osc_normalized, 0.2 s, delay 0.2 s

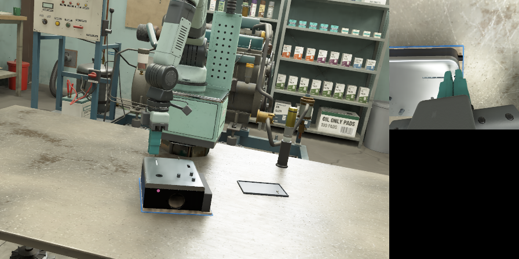R 384 -25 105, 2 1 -100, -87 -50 -3, 6. Camera 1536 284 501, -95 -16 -26, -20 97 14

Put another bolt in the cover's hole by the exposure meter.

[-0.002, -0.001, -0.013, 0.000, 0.000, 0.000, 1.00]
